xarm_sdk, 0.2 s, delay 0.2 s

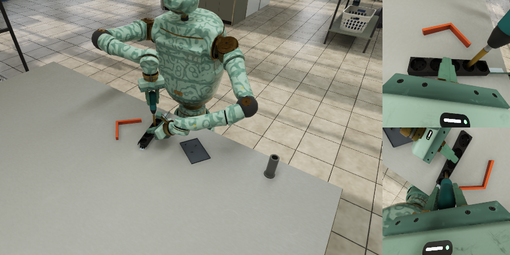R 410 31 181, 0 1 -100, 82 -57 0, 32. L 469 49 50, 6 -87 -49, -100 -6 0, 0. Base. Camera 1184 724 866, -66 -41 -63, -54 84 3
right.set_servo_cartesian([409.8, 31.4, 180.7, -179.9, -0.3, 55.5])
right.set_gripper_position(246)
left.set_servo_cartesian([468.6, 48.8, 49.6, -179.8, -60.4, -86.5])
left.set_gripper_position(0)
base.move(0.0, 0.0, 0.0)

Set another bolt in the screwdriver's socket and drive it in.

right.set_servo_cartesian([409.5, 31.3, 174.9, -180.0, -0.2, 55.5])
right.set_gripper_position(170)
left.set_servo_cartesian([468.1, 49.2, 46.2, -180.1, -59.9, -86.3])
